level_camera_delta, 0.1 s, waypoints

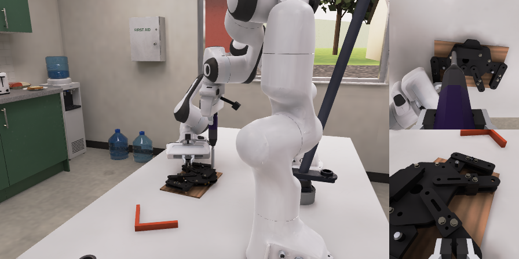R -33 496 1258, 0 45 -89, -100 0 0, 5. L 71 288 1188, -2 100 1, -34 0 -94, 34. Camera 545, 0 26 96, 100 1 0

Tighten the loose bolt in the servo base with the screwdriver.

R501503500499500500503 L499503499500500499490
